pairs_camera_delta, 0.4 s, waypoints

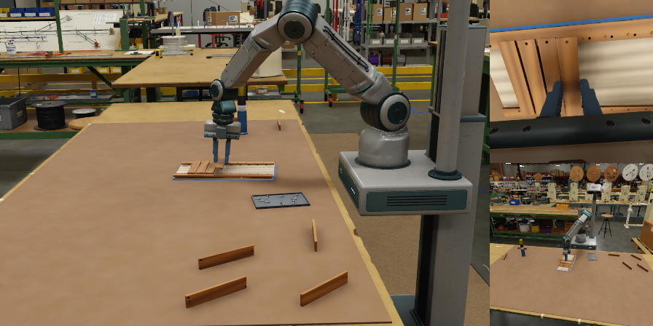R -76 -13 1815, -6 96 29, 100 7 -5, 24. Base. Camera 547, -2 -96 -28

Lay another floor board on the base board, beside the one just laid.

position x=-1 y=+5 z=+1 rotation rx=+0.1 ry=+0.4 rz=+0.0 grip=-4 | base forward=+0 left=+0 turn_left=+0.0
